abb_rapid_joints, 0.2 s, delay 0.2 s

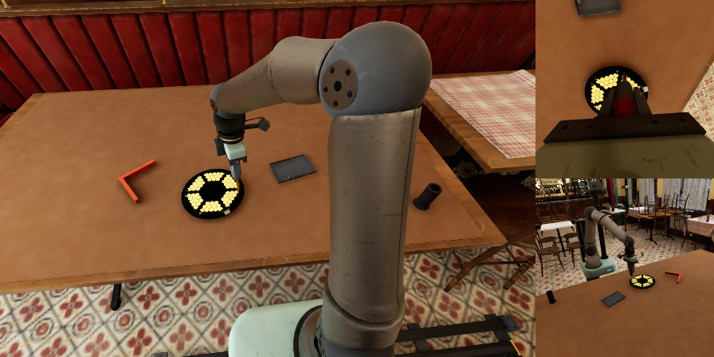R joints 1 23 28 106 -11 54 -73, 489 182 129, -1 3 -100, -97 -24 0, 30. Torso joints 405. Base. Camera 9 141 652, 63 -7 -77, -12 -99 0
MoveAbsJ [1.3,23.2,27.8,105.5,-10.7,53.8,-73.0], vmax, fine, tool0;
g_MoveTo 30.2;
Set_torso [405.0];
Set_base [0.0,0.0,0.0];

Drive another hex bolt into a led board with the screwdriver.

MoveAbsJ [1.0,23.9,27.6,105.8,-11.2,52.9,-72.7], vmax, fine, tool0;
g_MoveTo 0.2;
